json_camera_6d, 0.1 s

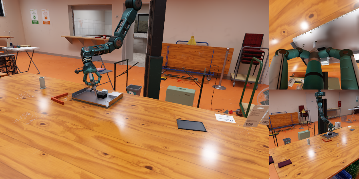R -281 -27 1156, 21 95 22, -19 -18 96, 24, tips 0 -21 134, 18 11 134, -17 10 134. Base. Camera 494, 5 -94 -34
{"arm": {"position": [-0.281, -0.027, 1.156], "rotation": [-0.959, 0.241, -0.147, -0.194, -0.182, 0.964], "gripper": 0.024, "thumb": [0.000, -0.021, 0.134], "index": [0.018, 0.011, 0.134], "middle": [-0.017, 0.010, 0.134]}, "base": [0.000, 0.000, 0.000]}

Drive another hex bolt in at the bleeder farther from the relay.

{"arm": {"position": [-0.283, -0.028, 1.156], "rotation": [-0.959, 0.241, -0.148, -0.194, -0.182, 0.964], "gripper": 0.009, "thumb": [0.000, -0.010, 0.128], "index": [0.003, 0.001, 0.121], "middle": [-0.001, 0.004, 0.121]}, "base": [0.000, 0.000, 0.000]}
